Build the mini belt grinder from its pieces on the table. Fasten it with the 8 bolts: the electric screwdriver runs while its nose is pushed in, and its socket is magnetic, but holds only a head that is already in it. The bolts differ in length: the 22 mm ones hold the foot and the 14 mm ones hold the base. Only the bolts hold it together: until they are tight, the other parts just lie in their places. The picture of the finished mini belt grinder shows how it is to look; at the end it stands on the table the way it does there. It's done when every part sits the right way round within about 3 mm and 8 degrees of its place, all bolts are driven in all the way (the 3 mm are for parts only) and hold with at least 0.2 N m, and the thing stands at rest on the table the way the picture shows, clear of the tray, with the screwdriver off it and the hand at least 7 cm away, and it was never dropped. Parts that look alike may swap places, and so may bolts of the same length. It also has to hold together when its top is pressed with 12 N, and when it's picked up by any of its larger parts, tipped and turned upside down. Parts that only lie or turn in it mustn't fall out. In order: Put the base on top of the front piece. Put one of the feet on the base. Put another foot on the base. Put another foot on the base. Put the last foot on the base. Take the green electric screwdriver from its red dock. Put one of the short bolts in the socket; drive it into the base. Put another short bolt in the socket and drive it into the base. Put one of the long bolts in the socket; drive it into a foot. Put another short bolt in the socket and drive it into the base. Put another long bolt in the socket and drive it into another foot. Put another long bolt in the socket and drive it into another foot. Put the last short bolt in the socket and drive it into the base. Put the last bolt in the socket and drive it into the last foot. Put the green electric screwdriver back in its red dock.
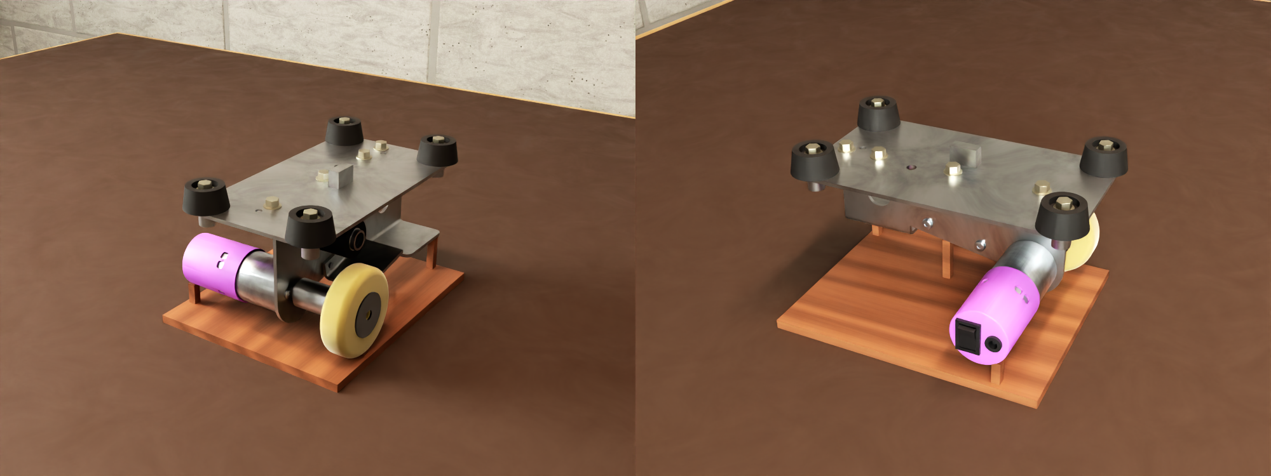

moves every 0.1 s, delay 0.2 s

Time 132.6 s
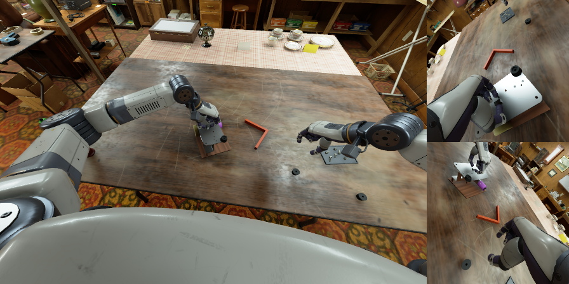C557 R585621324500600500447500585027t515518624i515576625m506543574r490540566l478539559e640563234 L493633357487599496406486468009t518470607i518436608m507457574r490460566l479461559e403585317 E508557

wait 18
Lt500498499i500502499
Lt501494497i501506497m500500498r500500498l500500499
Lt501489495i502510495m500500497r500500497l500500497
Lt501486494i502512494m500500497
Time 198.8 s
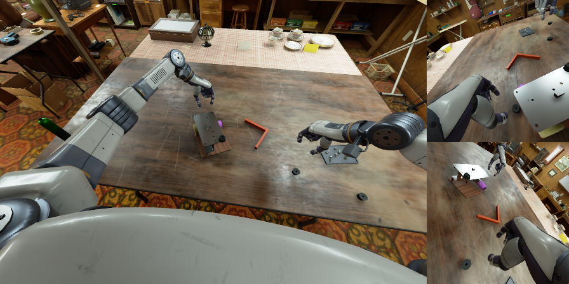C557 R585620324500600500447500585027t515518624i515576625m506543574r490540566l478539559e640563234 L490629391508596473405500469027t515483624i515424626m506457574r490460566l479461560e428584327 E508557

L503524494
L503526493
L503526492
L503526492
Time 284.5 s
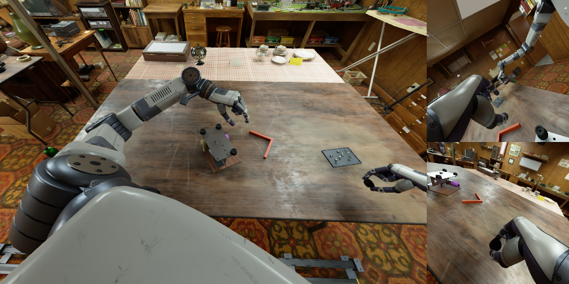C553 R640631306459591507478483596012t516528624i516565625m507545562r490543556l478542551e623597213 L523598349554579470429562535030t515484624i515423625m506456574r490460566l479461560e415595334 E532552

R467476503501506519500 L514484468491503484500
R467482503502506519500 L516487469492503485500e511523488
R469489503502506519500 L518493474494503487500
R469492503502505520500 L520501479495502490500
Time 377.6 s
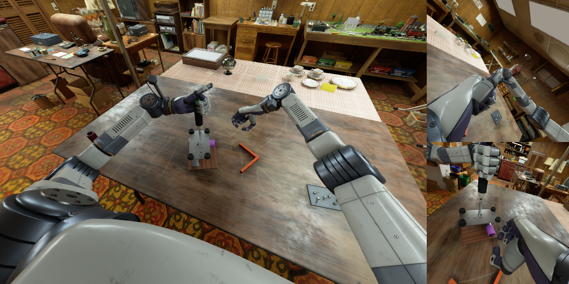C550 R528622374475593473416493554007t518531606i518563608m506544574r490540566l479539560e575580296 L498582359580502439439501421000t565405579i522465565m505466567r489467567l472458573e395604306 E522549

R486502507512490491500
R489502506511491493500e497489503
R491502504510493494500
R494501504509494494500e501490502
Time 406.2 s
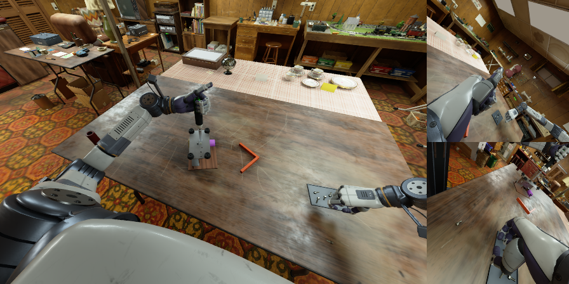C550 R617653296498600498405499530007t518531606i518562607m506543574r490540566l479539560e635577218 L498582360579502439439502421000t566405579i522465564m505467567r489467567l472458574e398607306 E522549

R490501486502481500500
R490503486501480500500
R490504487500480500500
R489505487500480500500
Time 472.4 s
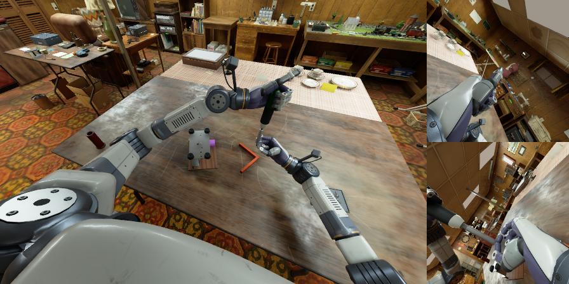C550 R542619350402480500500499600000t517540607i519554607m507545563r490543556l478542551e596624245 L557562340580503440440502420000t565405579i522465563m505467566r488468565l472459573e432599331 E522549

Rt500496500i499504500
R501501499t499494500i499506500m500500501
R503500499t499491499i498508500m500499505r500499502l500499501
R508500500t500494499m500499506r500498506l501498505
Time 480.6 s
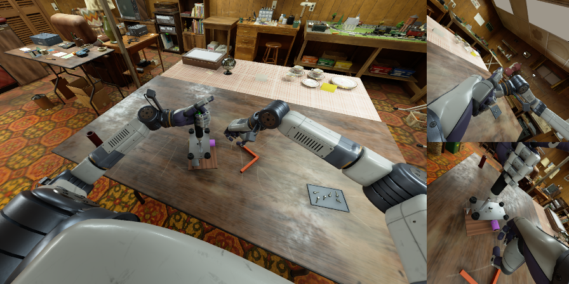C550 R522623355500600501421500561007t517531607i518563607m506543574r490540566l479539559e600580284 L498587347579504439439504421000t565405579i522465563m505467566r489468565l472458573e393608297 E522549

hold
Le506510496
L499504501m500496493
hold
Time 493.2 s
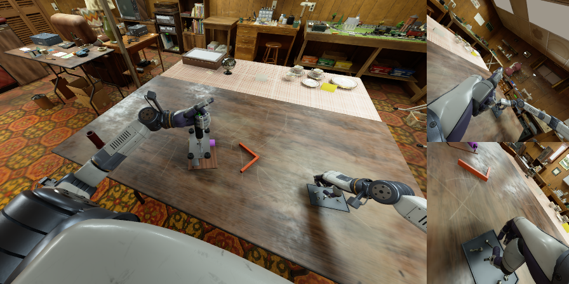C550 R615659319500600500462500592007t517531607i518563607m506543574r490540566l479539559e634580222 L498588347579504439439504421000t565405579i522465563m505467565r489469565l472458573e394611296 E522549

hold
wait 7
R500501501
R499504500
R497509499500499500500
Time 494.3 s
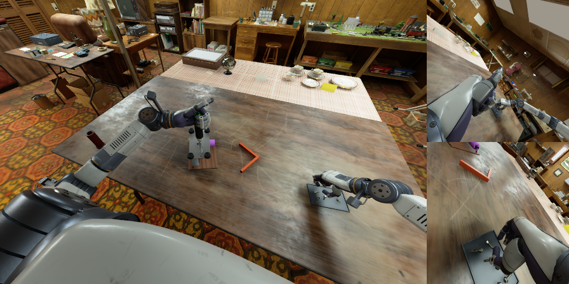C550 R615659319500600500461500592007t517531607i518563607m506543574r490540566l479539559e634580223 L498588347579504439439504421000t565405579i522465563m505467565r489469565l472458573e394611296 E522549

R497511498
R498511498500499500500
R499509499
R499508500
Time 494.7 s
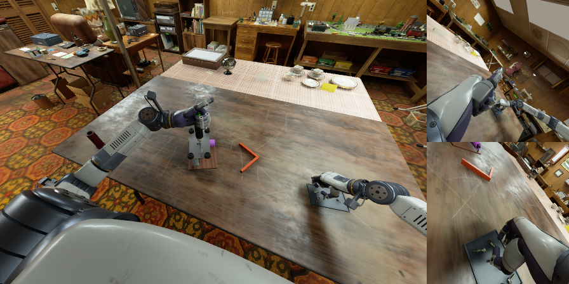C550 R614662319500600500460500592007t517531607i518563607m506543574r490540566l479539559e634582223 L498588347579504439439504421000t565405579i522465563m505467565r489469565l472458573e394611296 E522549

R500506501
R500505501
R500505501
R500505501
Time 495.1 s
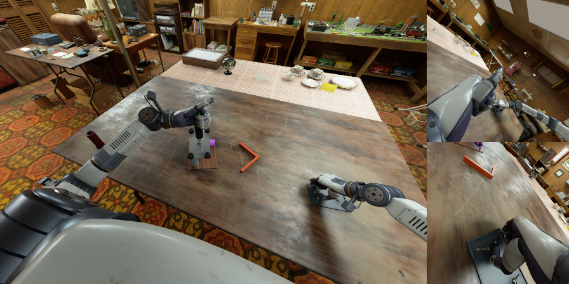C550 R614665319500600500460500592007t517531607i518563607m506543574r490540566l479539559e633583223 L498588347579504439439504421000t565405579i522465563m505467565r489469565l472458573e394611296 E522549

R500504501
R500503500
Rt500500499
Rt500501499
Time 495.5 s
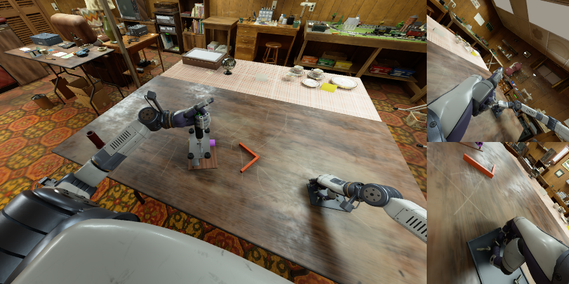C550 R614666319501600500460500592007t518531607i518563607m506543574r490540566l479539559e633584224 L498588347579504439439504421000t565405579i522465563m505467565r489469565l472458573e394611296 E522549

Rt500503499i500497499m500500499r500500499l500500499
Rt500505498i501495498m500500497r500500497l501500497
Rt500506498i501494498
R500500501t500505498m500500497r500500497l501501497
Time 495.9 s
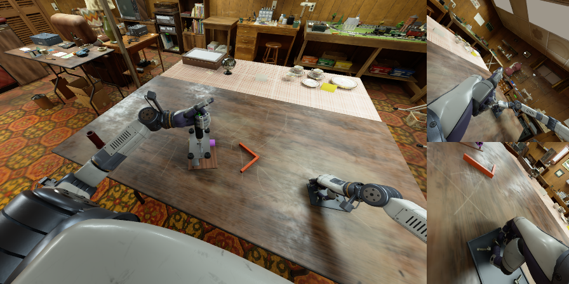C550 R614666319501600500460500592006t518532606i518562607m506543574r490540566l479539559e633584224 L498588347579504439439504421000t565405579i522465563m505467565r489469565l472458573e394611296 E522549

Rt500504499i500497499m500500497r500500497l501501497
Ri500498500m500500497
Rt500502500i500498500m500500497r500500497l500500498
Rt500502500i500497500m500500497r500501497l500500498
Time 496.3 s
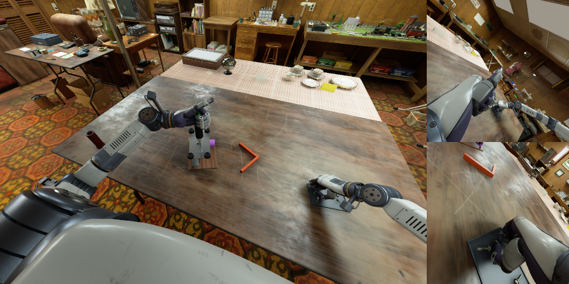C550 R614667319500600500460500592000t518538604i519557605m506543570r490540562l479540556e633584224 L498588347579504439439504421000t565405579i522465563m505467565r489469565l472458573e394611296 E522549

Rt500500501i500499501m500500497l500500498
R499502500t500502500i500498500m500500497r500501498l500501498
Rm500501498r500501498
hold
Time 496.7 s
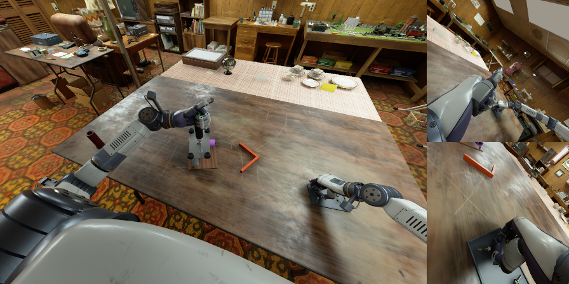C550 R614666319500600500460500592000t518539604i519555606m506543566r490541559l479540553e633584224 L498588347579504439439504421000t565405579i522465563m505467565r489469565l472458573e394611296 E522549

R499501500m500501500r500501500
Rt501504499i501497499
Ri501496498r499501500l500501500
Rm500501499r499501499
Rt500504498i500495498
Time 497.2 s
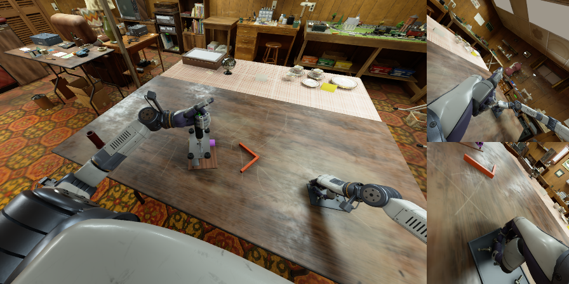C550 R614667319500600500460500592000t518540605i519555607m506544564r490542557l479541552e633584224 L498588347579504439439504421000t565405579i522465563m505467565r489469565l472458573e394611296 E522549

R500500500l500500499
R500499500i501495498
R500496501
R500494501
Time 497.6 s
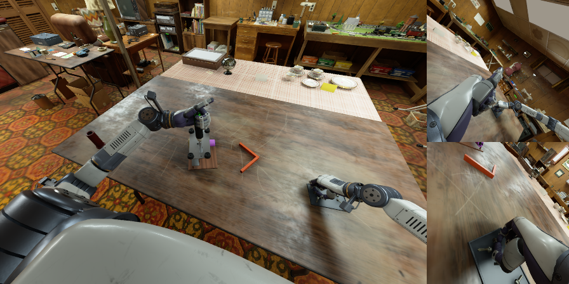C550 R614666319500600500460500592000t518540605i519555607m506545563r490543557l478542551e633584224 L498588347579504439439504421000t565405579i522465563m505467565r489469565l472458573e394611296 E522549

R500491501t501505498
R500489501
R500490501
hold
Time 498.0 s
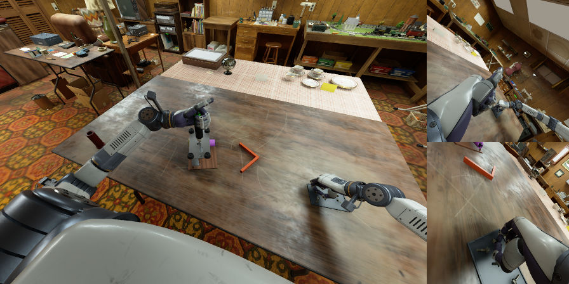C550 R613664318500600500460500592000t518540605i519555607m506545563r490543556l478541551e633583223 L498588347579504439439504421000t565405579i522465563m505467565r489469565l472458573e394611296 E522549

Ri501495497
hold
hold
R500499501t501507497i501493496l500500501
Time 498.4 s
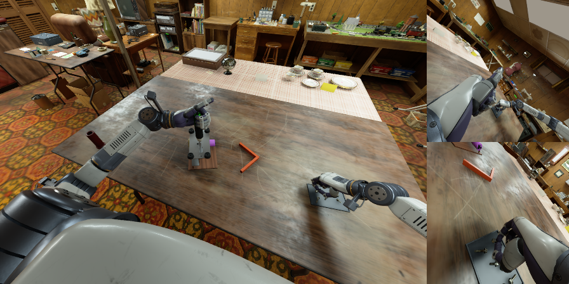C550 R614662319500600500460500592000t518540605i520555607m506545563r490543556l478541551e634582222 L498588347579504439439504421000t565405579i522465563m505467565r489469565l472458573e394611296 E522549

R500496501t502512493i502488492m500499501
R500493501t502515491i502485490
R500495500t502515490
R500498500t502516490i503484489m500501499l501500500
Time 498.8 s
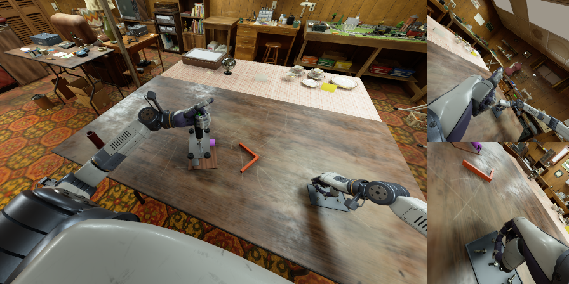C550 R614660319500600500460500592000t518541605i519555607m506545563r490543557l478542551e634581222 L498588347579504439439504421000t565405579i522465563m505467565r489469565l472458573e394611296 E522549

Ri503484489
hold
hold
hold
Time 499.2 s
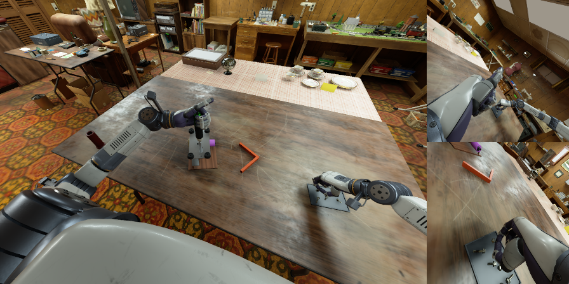C550 R614659319500600500460500592000t518541605i519554607m506545563r490543557l478542551e634581222 L498588347579504439439504421000t565405579i522465563m505467565r489469565l472458573e394611296 E522549

R499500501 L500504501
R497497502499500502500 L500497501
R495493504498501506500 L499488501
R492489506496503509500 L500479501500500500500
R489486507495504512500 L501469500
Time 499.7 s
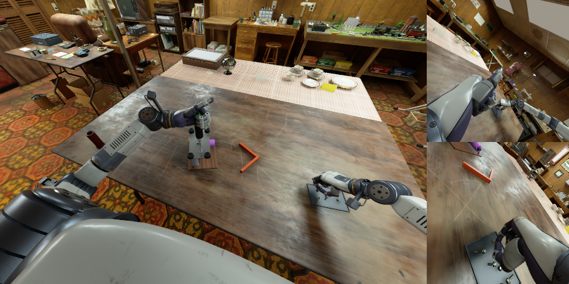C550 R613659319499600500460500592000t518541605i519554608m506545563r490543557l478542551e634581222 L498588347579504439439503421000t565405579i522465563m505467565r489469565l472458573e394610297 E522549

R487483507494505514500 L510470498
R485482508494506516500 L520474497
R482483510494506517500 L528481498
R481485511495505517500 L531486497
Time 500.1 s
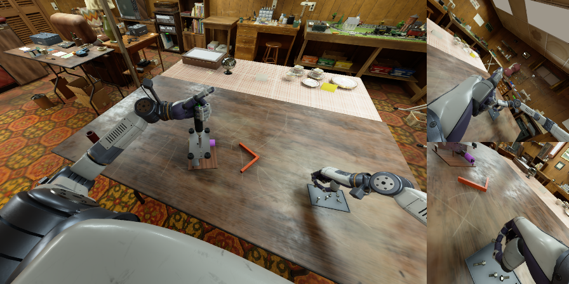C550 R609653321483598494465500594000t518541605i519554608m506545563r490543557l478542551e634581225 L500578347579504439439503421000t565405579i522465563m505467565r489469565l472458573e394607301 E522549

R480485511495505518500 L533489496
R479484511495505518500 L534489496
R478484510495505517500e497504510 L533489497501499500500
R477484510496505517500 L532490498
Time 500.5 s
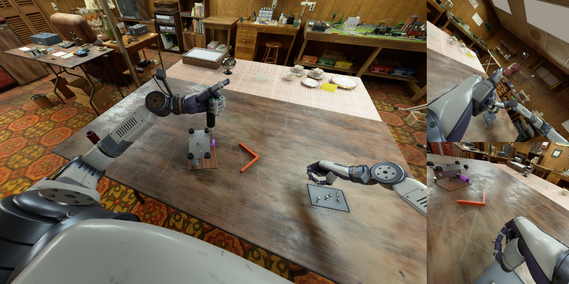C550 R600646325459591489472499596000t518541605i519554608m506545563r490543557l478542551e632583229 L512571345579504439439503421000t565405579i522465563m505467565r489469565l472458573e399605309 E522549

R477485510496505518500 L531491497e518493520
R476486510496505518500 L532491497
R476486511497505518500 L533491497
R475486512497505518500t503515490 L534491496
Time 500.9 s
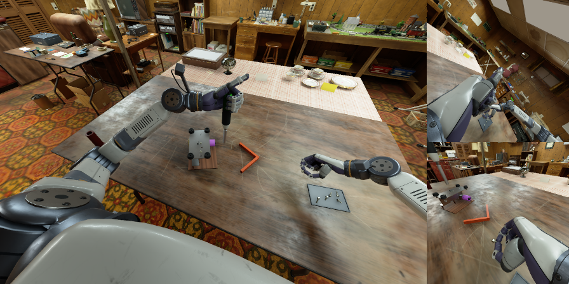C550 R590639329437577487479500598000t518541605i519554608m506545563r490543557l478542551e631586232 L525567344579503439439504421000t565405579i522465563m505468565r489469565l472458573e408604317 E522549

R474487512497505518500 L533491496
R474487511498505518500 L531490497
R474488511498505518500e492513506 L531491497
R474490511498505518500 L531492496
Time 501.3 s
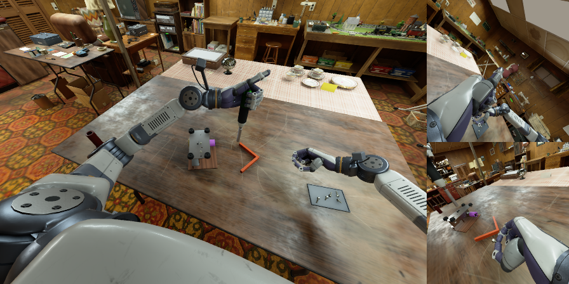C550 R578633334419558489486500599000t518541605i519554608m506545563r490543557l478542551e628591236 L539564343579503439439504421000t565405579i522465563m505468565r489469565l472458573e418602325 E522549

R474492512499505518500 L528495495
R474493512499504518500 L523499494
R472494512499504519500e478530505 L518501493
R472494511499504519500e473536503 L513502495
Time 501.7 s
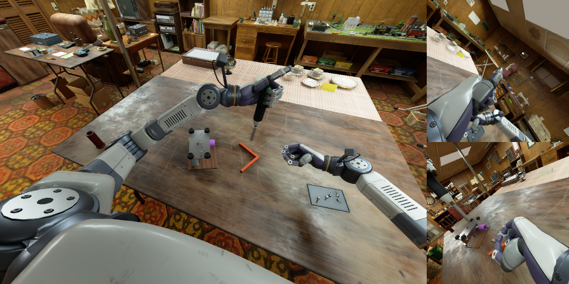C550 R567627339407535494493500600000t518541605i519554608m506545563r490543557l478542551e624597238 L552561341579503439439504421000t565405579i522465563m505468565r489469565l472458573e429601330 E522549

R472496511499504518500e469537503 L508502497
R474497512500503517500e467534505
R475499511500502516500e466530507 L500499500
R476500510500501514500i503484488e466527507
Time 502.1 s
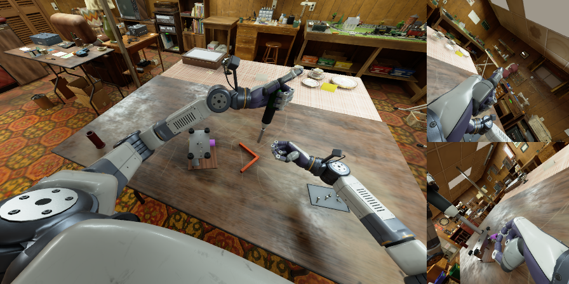C550 R556624345400509498498500600000t518541605i519554608m506545563r490543557l478542551e614610240 L558562339579504439439504421000t565405579i522465563m505468565r489469565l472458573e434601331 E522549

R480501508500500512500
R483501507500500511500
R487500505500501508500
R489500504500501506500e484509502
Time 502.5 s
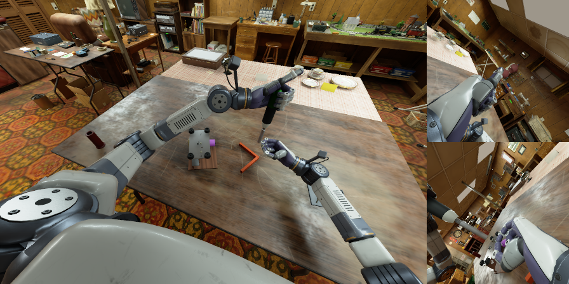C550 R547623349401489500500500600000t518541605i519554607m506545563r490543557l478542551e601621243 L558562339580504439439504421000t565405579i522465563m505468565r489469565l472458573e434601331 E522549

hold
R497500501
R500500500500500500500
hold
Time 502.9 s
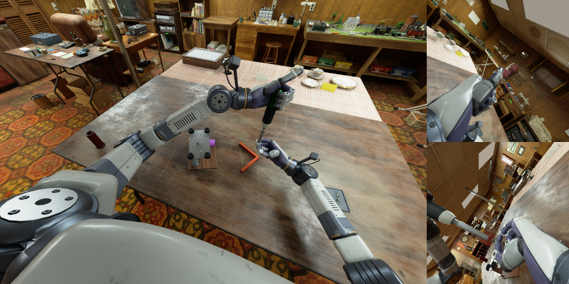C550 R542623351402480501501500600000t518541605i519554607m506545563r490543557l478542551e594625245 L558562339580504439439504421000t565405579i522465563m505468565r489469565l472458573e434601331 E522549

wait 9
R501498499
R502496498
R502494497
R501494497
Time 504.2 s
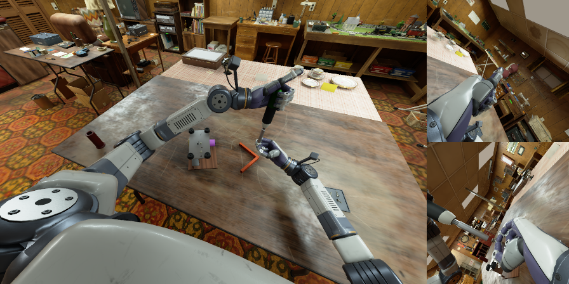C550 R542623351402480501501500600000t518541605i519554607m506545563r490543557l478542551e594625245 L558562339580504440439504421000t565405579i522465563m505468565r489469565l472458573e434601331 E522549

R500494498
R500496499
R500496500
R499495500
